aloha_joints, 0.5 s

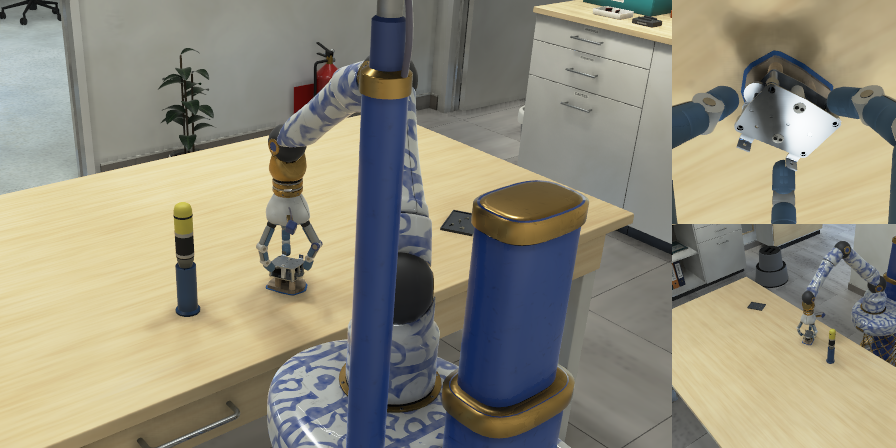R joints 39 38 32 100 -26 49 -24, 518 -123 63, -1 -1 -100, 87 49 -1, 67, tips 0 -42 147, 35 21 146, -36 20 146. Torso joints 456. Base. Camera -746 758 884, 71 -56 -43, -61 -79 3
[0.679, 0.668, 0.566, 1.750, -0.461, 0.862, -0.419, 0.47, 0.000, -0.042, 0.147, 0.035, 0.021, 0.146, -0.036, 0.020, 0.146, 0.456, 0.000, 0.000, 0.000]

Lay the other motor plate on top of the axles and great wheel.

[0.678, 0.668, 0.566, 1.749, -0.460, 0.862, -0.419, 0.29, 0.000, -0.034, 0.146, 0.027, 0.016, 0.145, -0.028, 0.016, 0.145, 0.455, 0.000, 0.000, 0.000]
